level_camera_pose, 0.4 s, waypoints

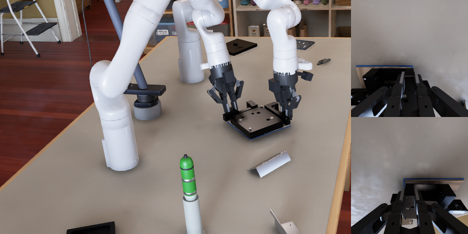R 93 795 1644, 14 94 -31, 92 0 40, 18. L 268 795 1569, 0 100 0, 41 0 -91, 18. Camera 851, -5 44 90, 99 12 0
R523699661514594469592500540018 L567699642500600500541500409018

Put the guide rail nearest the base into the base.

R523700661514594468591500541000 L567700643500600500540500408000
